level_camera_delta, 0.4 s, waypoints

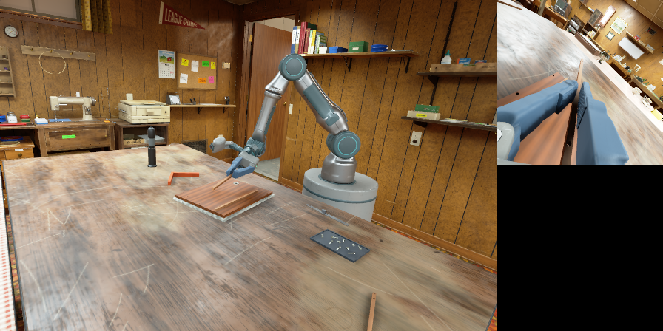R -44 337 1030, -38 23 -90, -90 -34 29, 6. Base. Camera 1213, 2 28 96, 100 -7 0

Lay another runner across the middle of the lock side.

R487526529495526483498 B500500500
